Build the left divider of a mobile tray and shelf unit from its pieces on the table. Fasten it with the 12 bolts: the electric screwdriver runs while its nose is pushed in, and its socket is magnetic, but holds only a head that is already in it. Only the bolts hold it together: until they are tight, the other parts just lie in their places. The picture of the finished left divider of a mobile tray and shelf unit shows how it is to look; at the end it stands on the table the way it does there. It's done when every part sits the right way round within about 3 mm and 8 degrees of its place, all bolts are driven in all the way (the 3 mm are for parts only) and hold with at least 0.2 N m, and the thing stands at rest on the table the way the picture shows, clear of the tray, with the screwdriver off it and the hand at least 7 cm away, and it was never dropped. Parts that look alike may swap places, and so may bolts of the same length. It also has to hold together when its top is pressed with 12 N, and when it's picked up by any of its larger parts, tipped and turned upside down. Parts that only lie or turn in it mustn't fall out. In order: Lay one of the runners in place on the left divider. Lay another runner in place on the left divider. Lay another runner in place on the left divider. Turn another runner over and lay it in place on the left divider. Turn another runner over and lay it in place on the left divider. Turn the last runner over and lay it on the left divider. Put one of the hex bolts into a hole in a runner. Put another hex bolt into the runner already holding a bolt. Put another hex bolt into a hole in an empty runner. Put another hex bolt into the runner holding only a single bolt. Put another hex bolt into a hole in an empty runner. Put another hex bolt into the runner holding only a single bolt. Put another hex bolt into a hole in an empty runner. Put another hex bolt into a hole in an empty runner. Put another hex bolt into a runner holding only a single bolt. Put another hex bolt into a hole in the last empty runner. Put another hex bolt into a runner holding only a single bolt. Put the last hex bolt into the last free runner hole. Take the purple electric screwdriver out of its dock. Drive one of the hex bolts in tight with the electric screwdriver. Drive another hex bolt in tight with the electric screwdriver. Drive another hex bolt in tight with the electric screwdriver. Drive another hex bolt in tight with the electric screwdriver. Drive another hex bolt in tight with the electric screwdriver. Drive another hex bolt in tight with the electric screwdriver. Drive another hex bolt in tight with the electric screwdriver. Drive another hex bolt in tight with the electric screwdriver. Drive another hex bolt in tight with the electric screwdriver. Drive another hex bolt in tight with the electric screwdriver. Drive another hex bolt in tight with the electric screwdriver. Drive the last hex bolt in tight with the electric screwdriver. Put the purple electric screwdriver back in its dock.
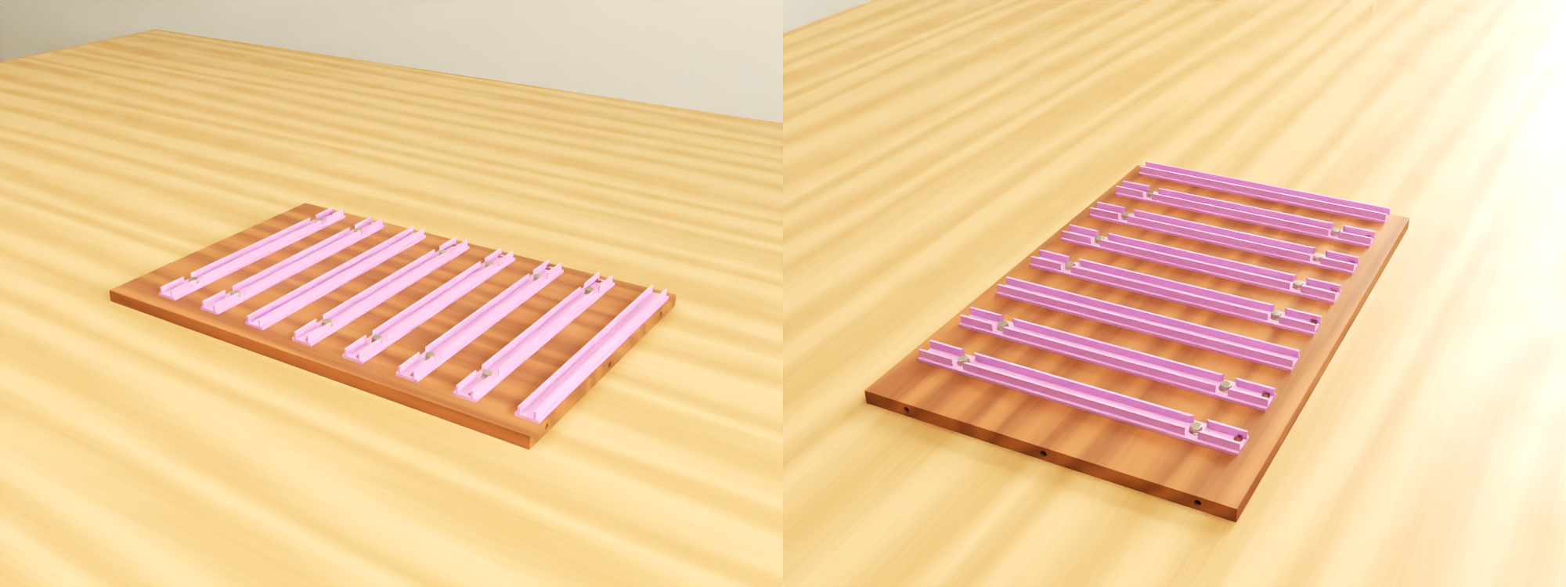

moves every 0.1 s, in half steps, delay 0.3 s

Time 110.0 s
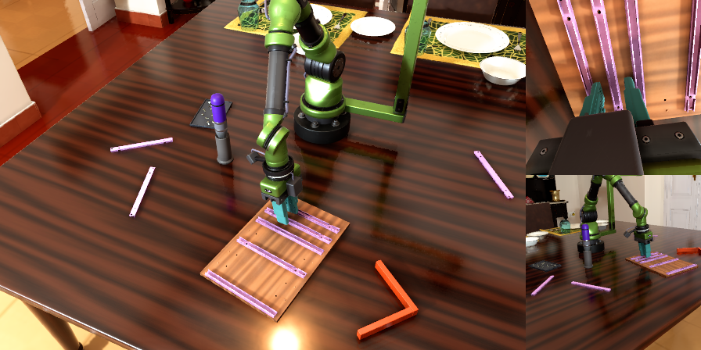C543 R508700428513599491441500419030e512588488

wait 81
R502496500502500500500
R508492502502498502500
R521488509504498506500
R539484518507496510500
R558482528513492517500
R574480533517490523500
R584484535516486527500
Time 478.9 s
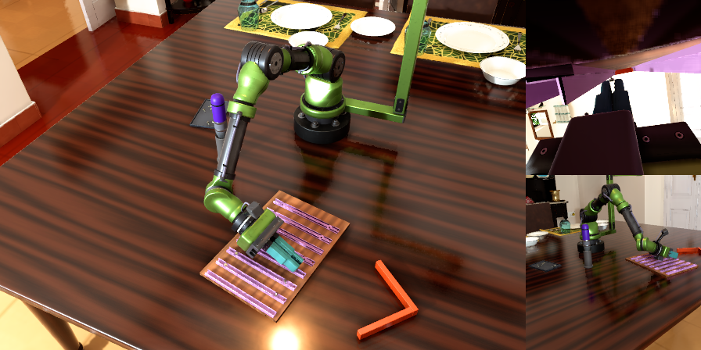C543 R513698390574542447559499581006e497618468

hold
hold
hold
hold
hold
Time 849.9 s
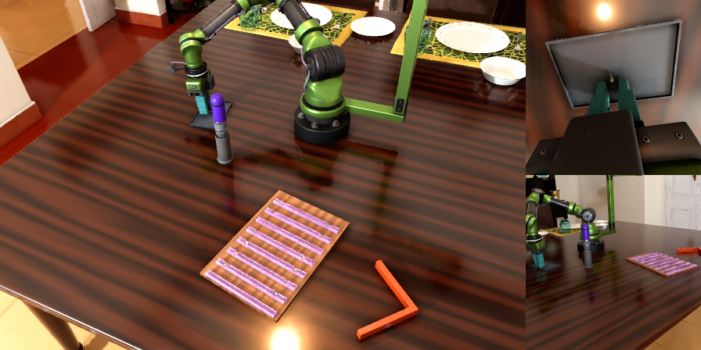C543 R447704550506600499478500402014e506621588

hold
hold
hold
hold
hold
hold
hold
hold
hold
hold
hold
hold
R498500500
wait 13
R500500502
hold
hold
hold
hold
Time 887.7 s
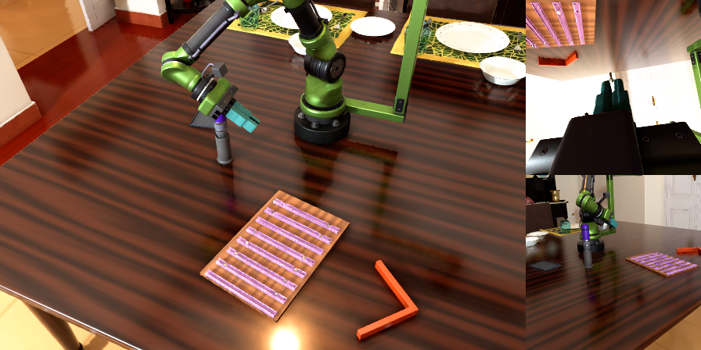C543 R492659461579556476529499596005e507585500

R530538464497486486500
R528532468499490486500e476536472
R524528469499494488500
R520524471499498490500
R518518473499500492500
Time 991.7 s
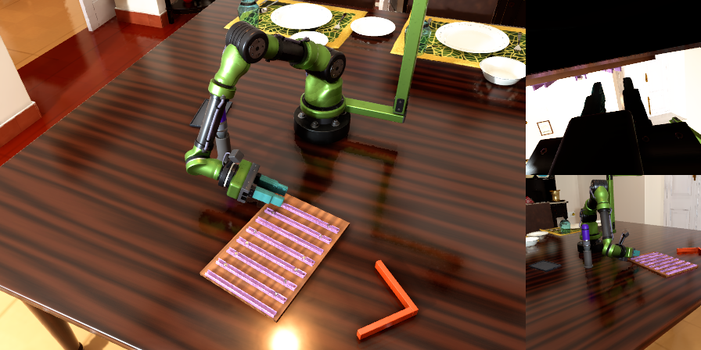C543 R507696441591531474527500596028e489612480

R500474504503478512500
R502466506503464520500
R501458510502450528500
R497452510500440534500
R495450510496436536500
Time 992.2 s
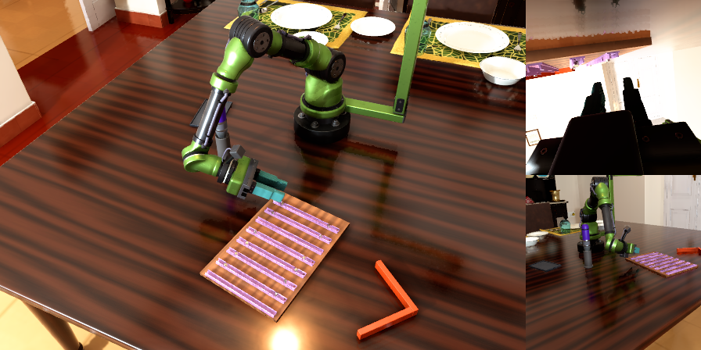C543 R507692442591538485517500599028e491609480

R493450512492438538500
R485448521488448537500
R476444531486462537500
R465438544484478537500
R459432552482490537500
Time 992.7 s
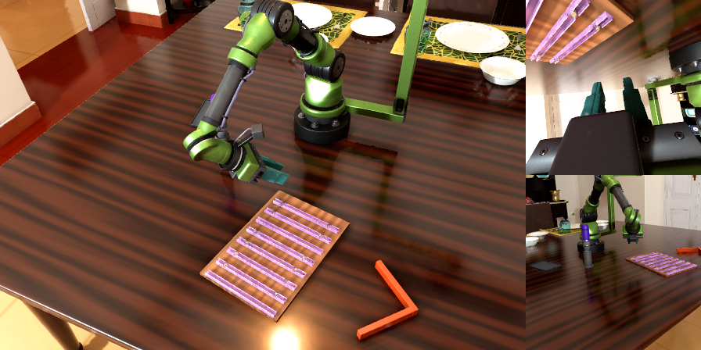C543 R506679445570566527464500593028e503599480

R452426557480498537500
R448426559480500537500
R446428561480502539500
R446438563480504539500
R448452565477504541500
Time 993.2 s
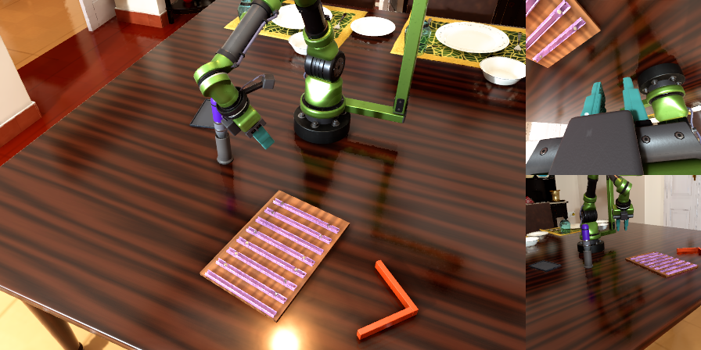C543 R495661457539589522451500587028e518582497

R445472571477504543528
R443490575477504547500
R443504575477504547500
R448508567479504543500
R456508555484504537500
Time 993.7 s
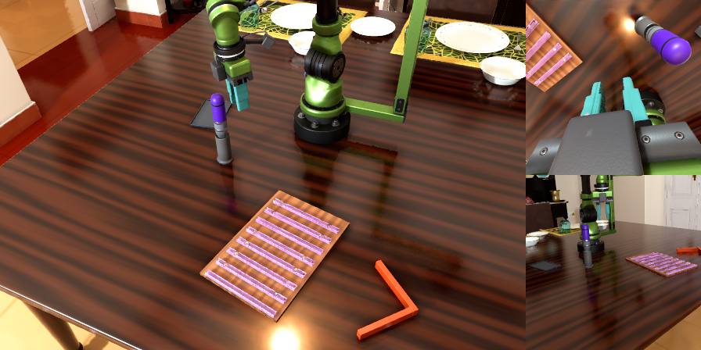C543 R481648475503600501454500589028e535574522

R469504540488502525500
R483502523493500516500
R491500509
hold
hold
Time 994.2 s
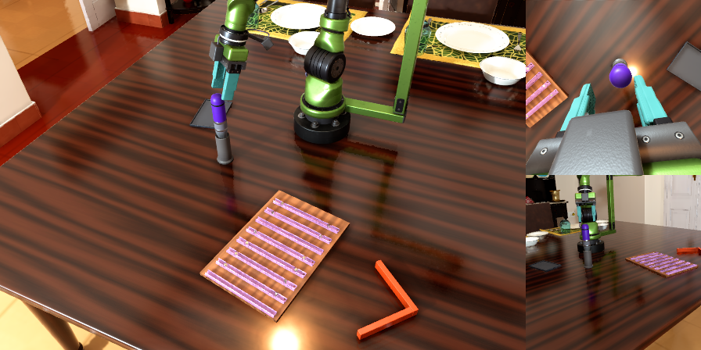C543 R469650490471595486456500590056e549576538

hold
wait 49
R498508502
R492522501
R488538499
R484552499
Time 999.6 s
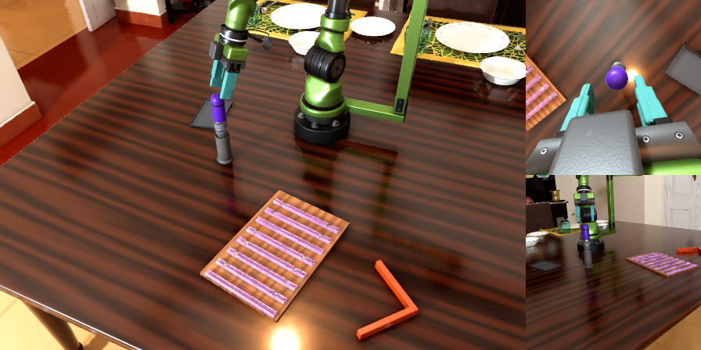C543 R469650490470594485456500590056e550576539

R486550499
R488536499
R492518500
hold
R500502500
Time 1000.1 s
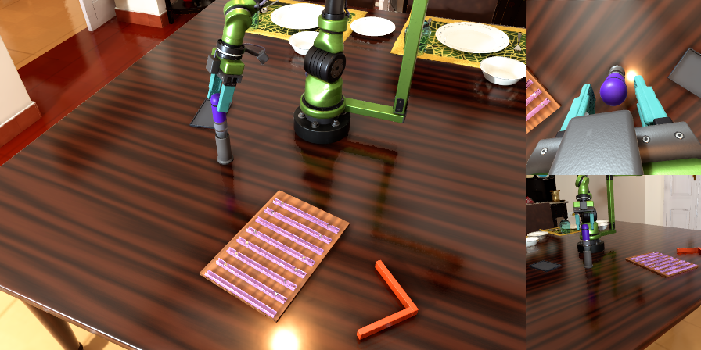C543 R466660490470594485456500590056e545575534

R500500500500502500460
R500500500500502500460
R500500500500500500460
hold
hold
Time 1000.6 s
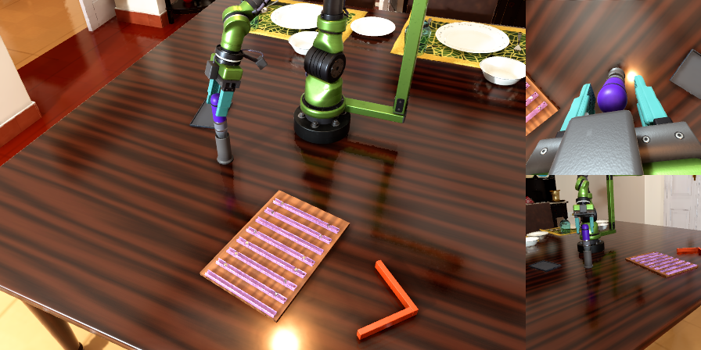C543 R465663490470594485456500590056e543574533

R500500498500500500460
hold
hold
R500500500
hold
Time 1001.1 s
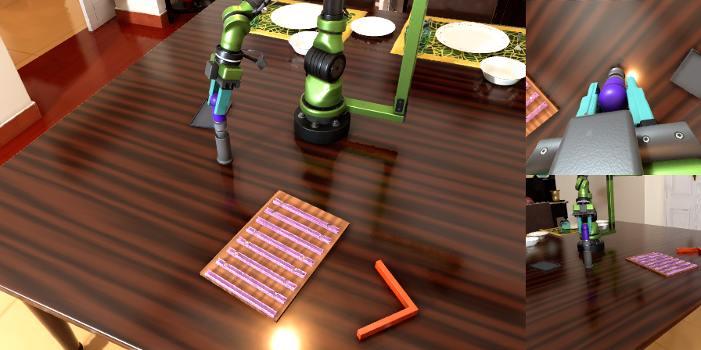C543 R465663490470594485456500590036e543574533

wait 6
R500496500
R500490500
R500478500
R500464502
R502452502
R500446500
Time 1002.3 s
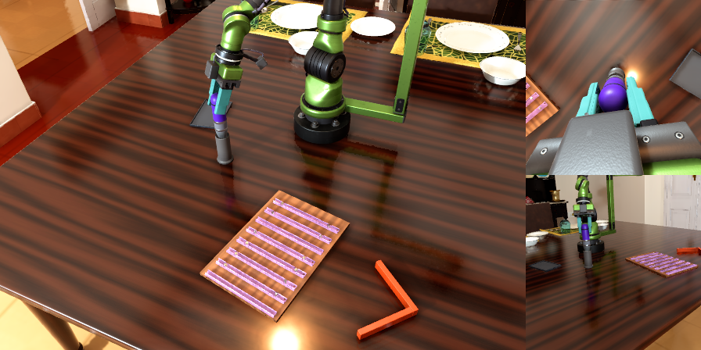C543 R465662490470594485456500590036e543574533

R498444498
R496440500
R496440498
R501442490
R510450475500502502500
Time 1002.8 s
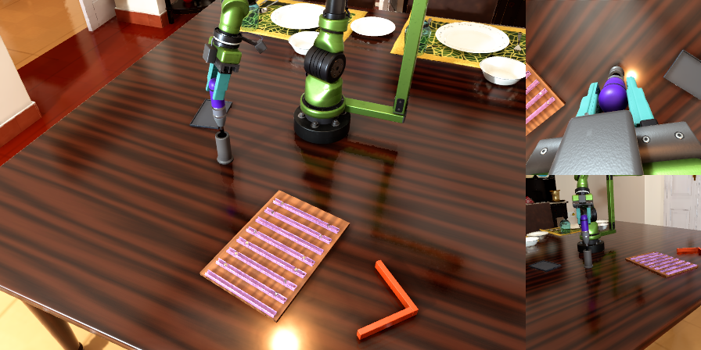C543 R465650490470594485456500590036e547575536

R521464457
R534480442500498500500
R546496431500488498500
R559510426500478500500
R569522428500468500500
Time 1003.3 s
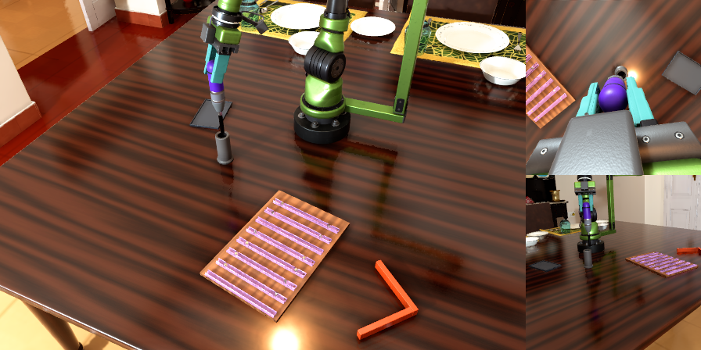C543 R467637485469594486457500590036e549575537

R572526430498460500500
R574526431498458500500
R577528429500458500500
R577528429500458498500
R572530430500458498500
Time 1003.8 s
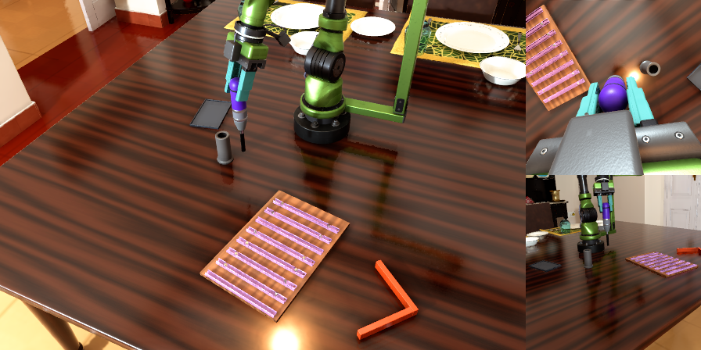C543 R482640467473594479438500579036e548575537

R568532434500460500500
R560536442500464500500
R547538457500474500500
R530534474500482500500
R515526487
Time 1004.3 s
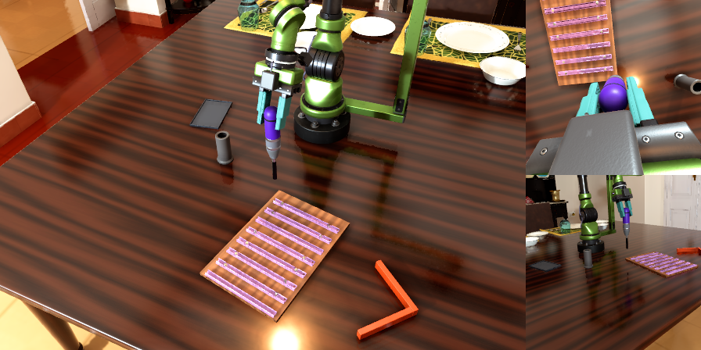C543 R502649448483594471413500550036e543574533

R506514496
R502506500
hold
hold
hold
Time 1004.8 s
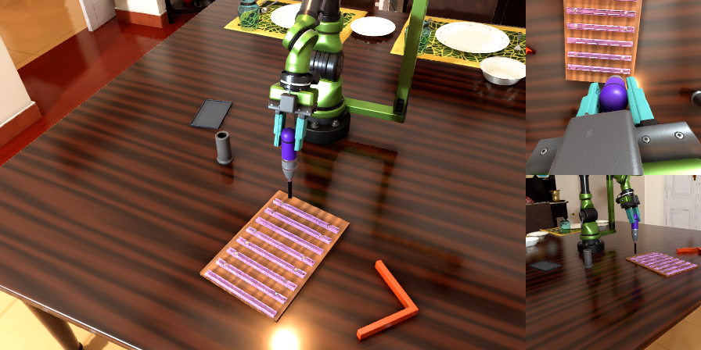C543 R509657441487594469407500537036e540574528

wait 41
R500498506496498502500
R497498516490498503500
R492502528480500505500
R490510537471502508500
R492512536475502508500
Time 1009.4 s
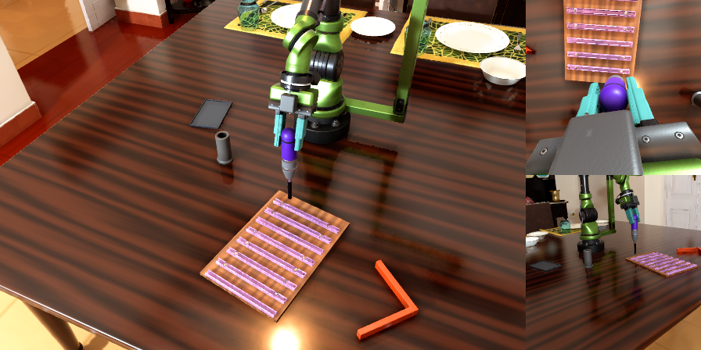C543 R509657442487593467407500536036e541574528

R497508522486500505500
R498504508494498502500
hold
hold
hold
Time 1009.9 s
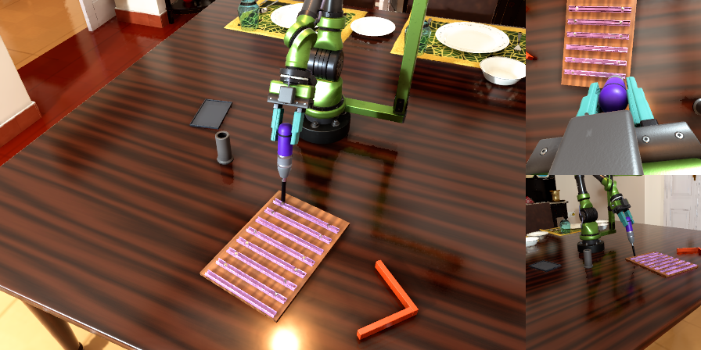C543 R507659449482585450407502537036e546576542

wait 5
R502498502498500502500
hold
R500498500
hold
hold
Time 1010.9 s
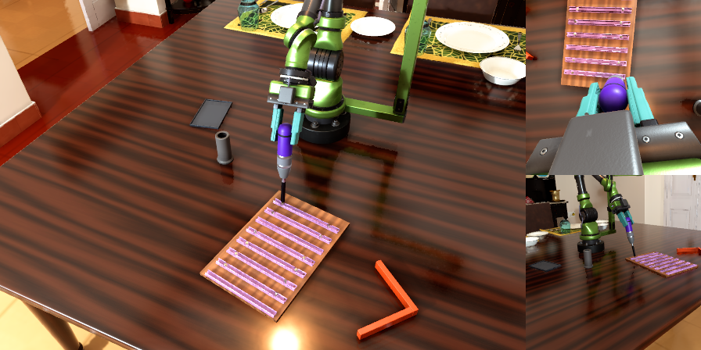C543 R508660450482584449407501536036e546576542

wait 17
R500502500
R498506502500500498500
hold
R498502500
hold
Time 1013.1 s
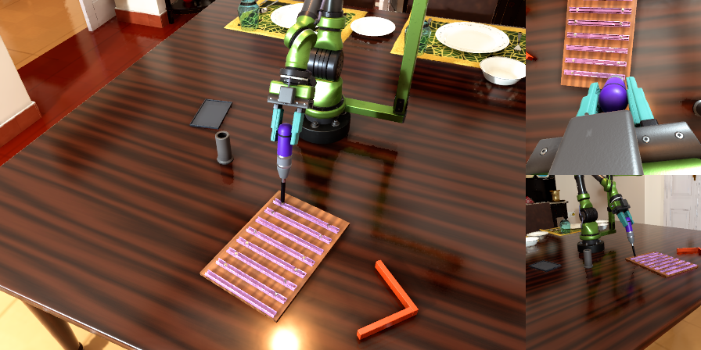C543 R507660449481584449407501536036e546576542

hold
hold
hold
hold
R500498502502500500500
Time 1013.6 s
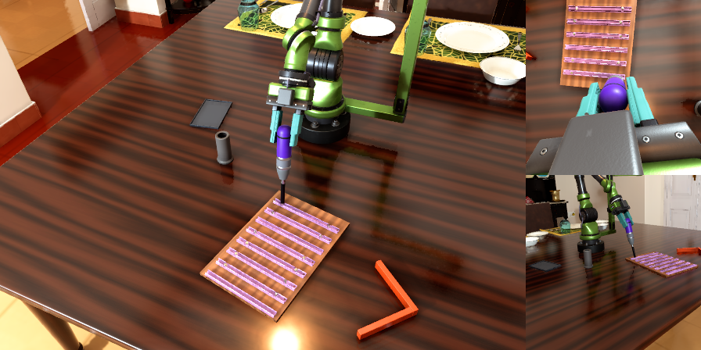C543 R507661449482584449407502536036e545576541

hold
hold
hold
hold
hold
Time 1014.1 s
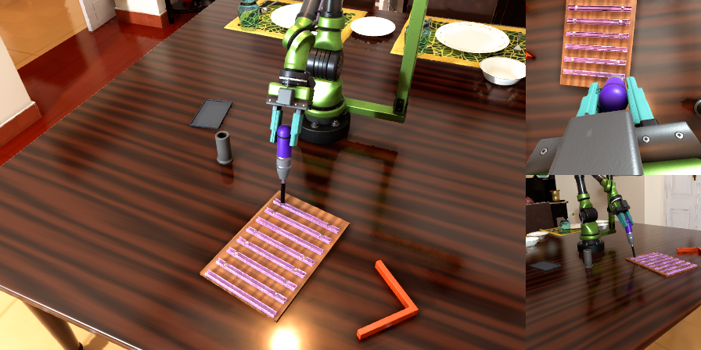C543 R507661450482585450407502536036e545576541

hold
R498498496
R498498494
R497496490504500500500
R495496486510500499500
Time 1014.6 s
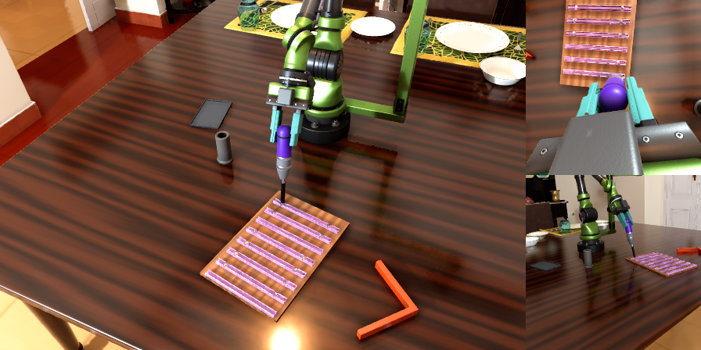C543 R507661450482585450407502536036e545576541

R495494478516500497500
R496496472520500497500
R496498468520502495500
R498500472518502495500
R499500482512500499500
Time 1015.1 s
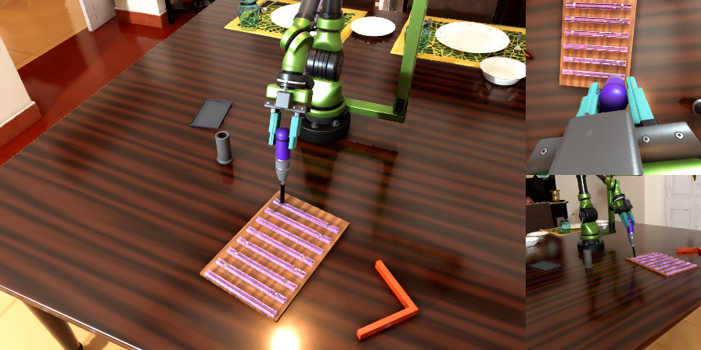C543 R506660446484589457407501536036e543575535

hold
hold
R500500500498500500500
hold
hold
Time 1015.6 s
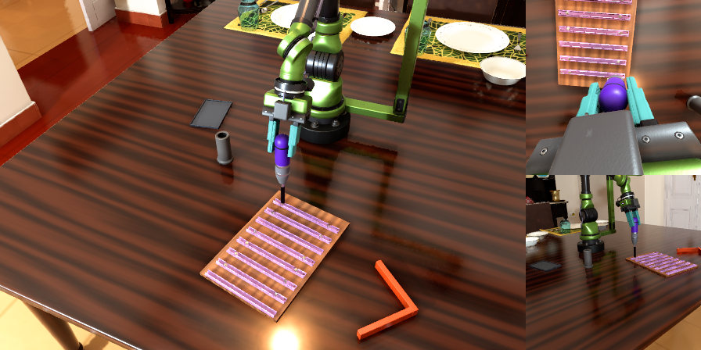C543 R506660440485594470407497537036e539574524

hold
hold
hold
hold
hold
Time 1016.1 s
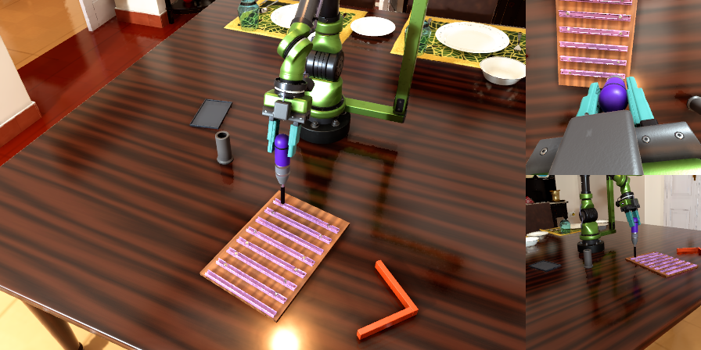C543 R506660440485594469407498537036e539574525

hold
hold
hold
hold
hold
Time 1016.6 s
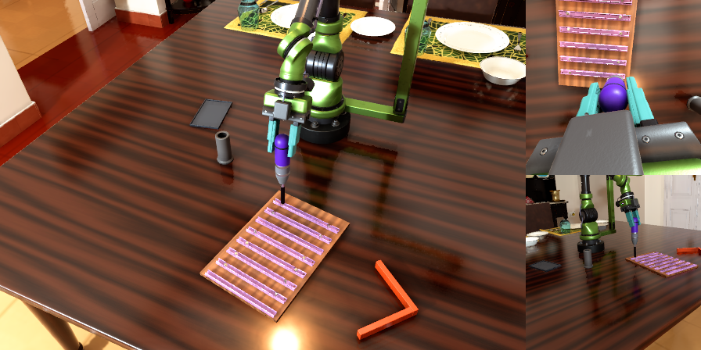C543 R506660440485594469407498537036e539574525

hold
hold
hold
hold
hold
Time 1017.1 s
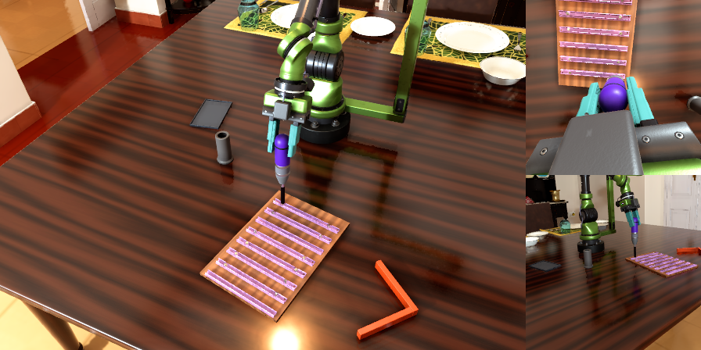C543 R506660440485594469407498537036e539574525

hold
hold
hold
R498502500
hold
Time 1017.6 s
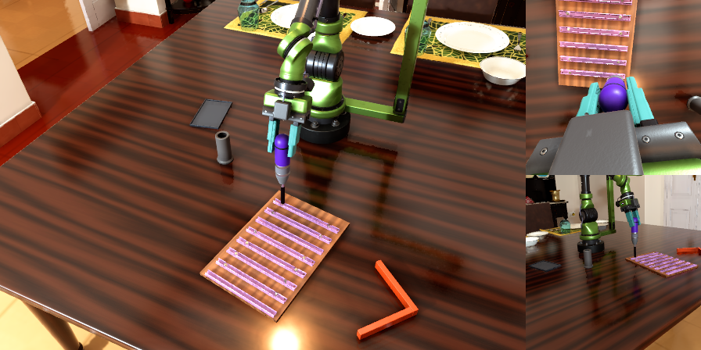C543 R506660440485594469407498537036e539574525

hold
R498504498
hold
R498506500
R500508500
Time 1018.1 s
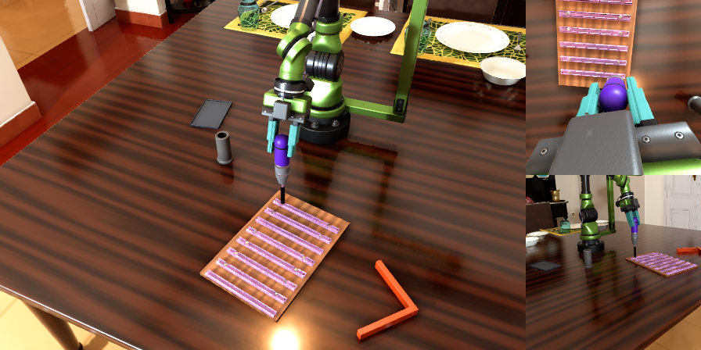C543 R505660440486594469407498537036e539574525

R500508500
R500508500
R498508500
hold
hold
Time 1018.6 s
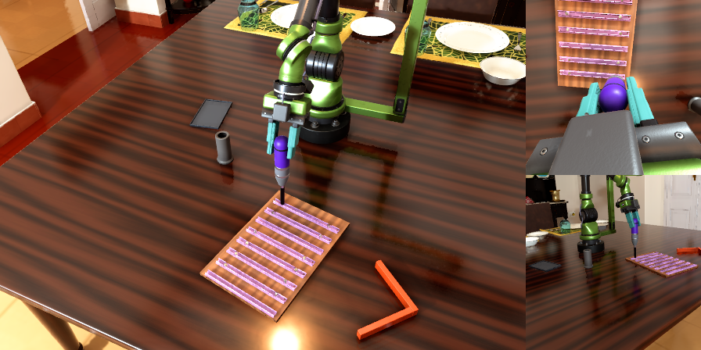C543 R505661440486594469407498537036e539574524

R500506500
hold
hold
R500506500
hold
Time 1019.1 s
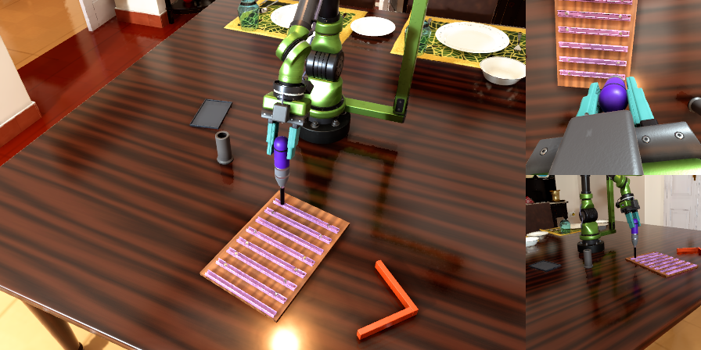C543 R505662440486594469407498537036e538574524

hold
hold
R500508500
hold
hold
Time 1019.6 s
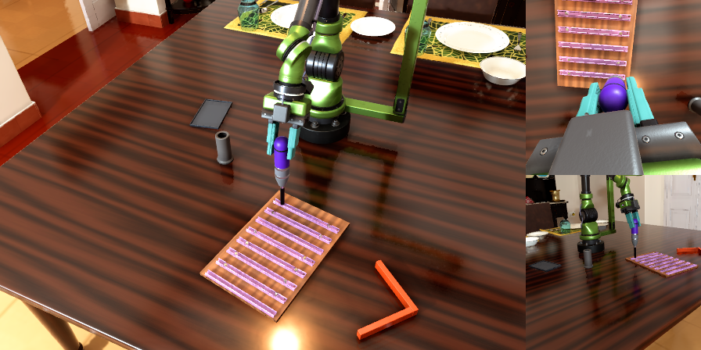C543 R505662440486594469407498537036e538574524

hold
hold
R498508500
hold
R500508502
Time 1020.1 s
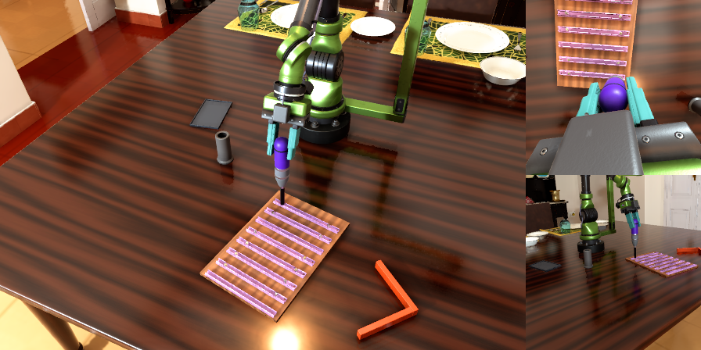C543 R505662440486594469407498537036e538574524

hold
hold
R500508500
hold
R500508500
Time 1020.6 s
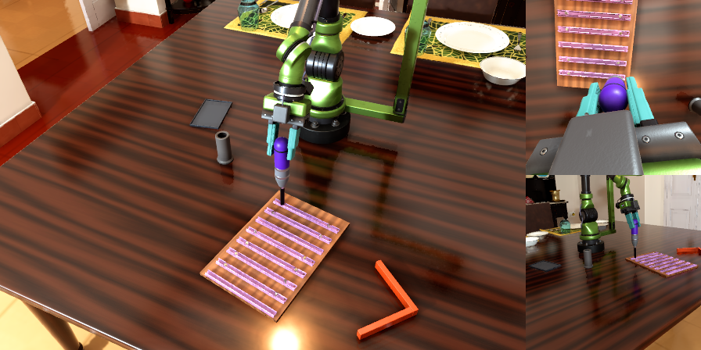C543 R505662440486594468407498537036e538574524

hold
R500508500
R500510500
hold
hold
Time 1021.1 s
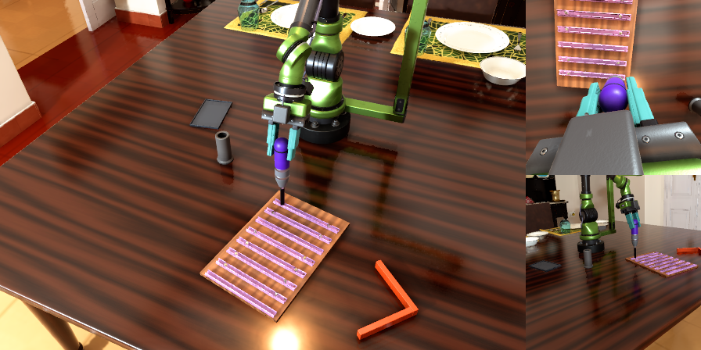C543 R505662440486594469407498537036e538574523

hold
hold
hold
hold
hold
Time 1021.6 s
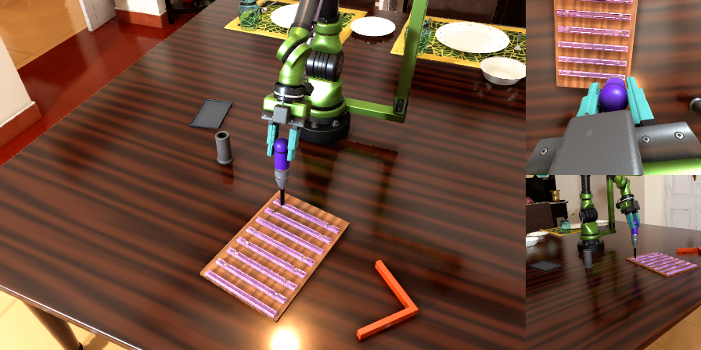C543 R505663440486594469407498537036e538574523

R500510502
hold
hold
hold
hold
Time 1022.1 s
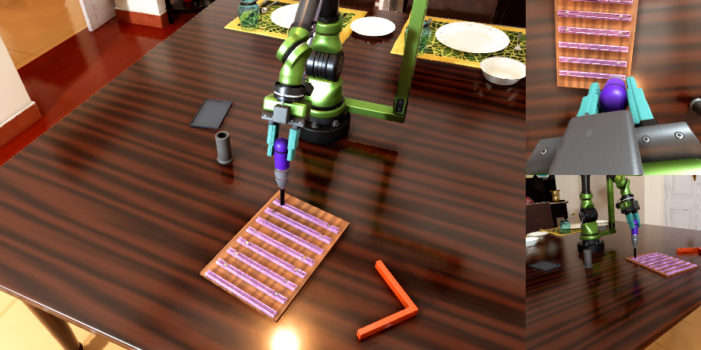C543 R505662440486594468407498537036e538574523

hold
hold
R500504502
R500498500
R500496500
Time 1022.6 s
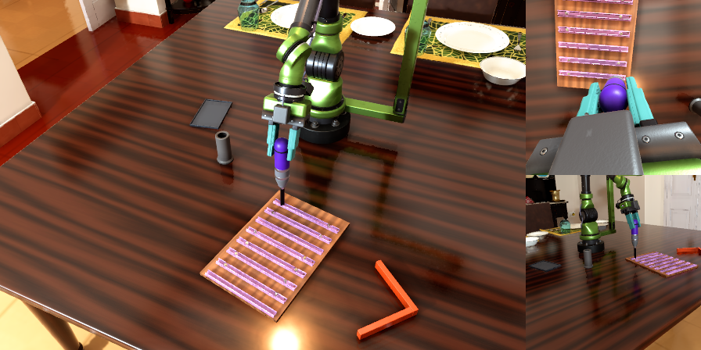C543 R505662440486594468407498537036e538574523

R500498502
hold
hold
hold
hold
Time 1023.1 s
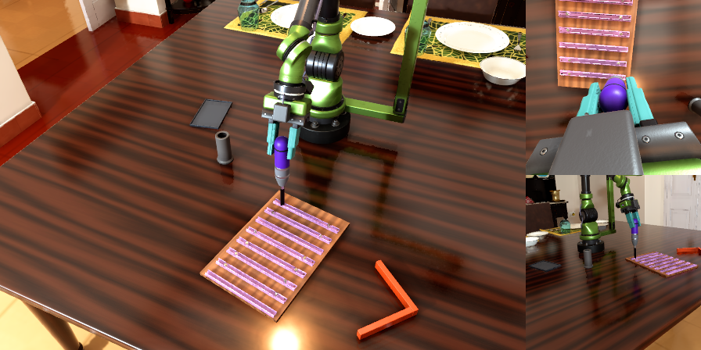C543 R505661440486594468407498537036e539574524

hold
hold
hold
hold
hold
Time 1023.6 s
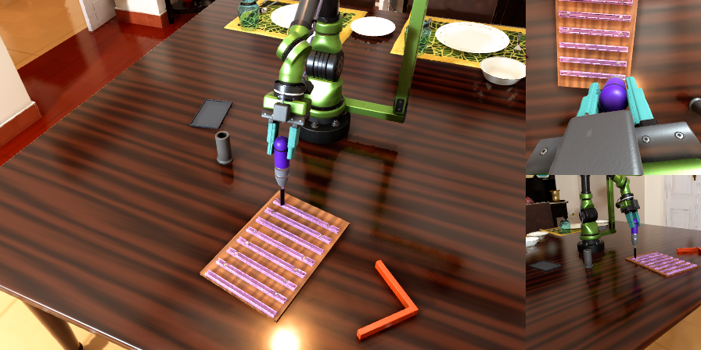C543 R505661440486594468407498537036e539574524

hold
hold
hold
hold
hold
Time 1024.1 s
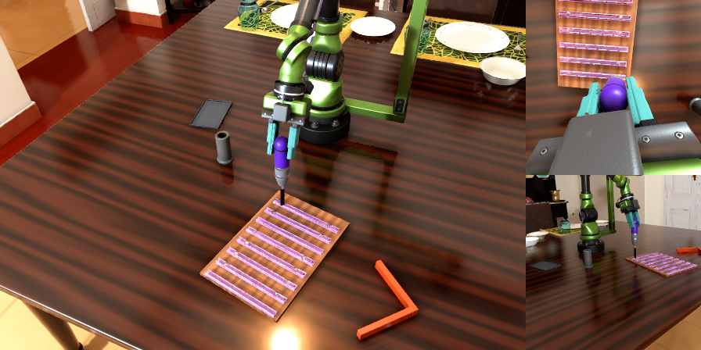C543 R505661440486594468407498537036e539574524

hold
hold
hold
hold
hold
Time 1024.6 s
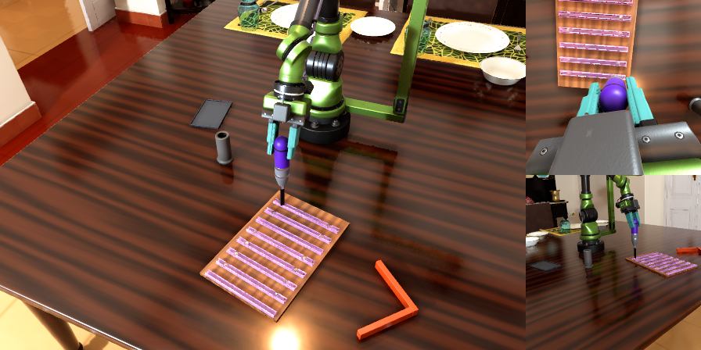C543 R505661440486594468407498537036e539574524

hold
hold
hold
hold
hold
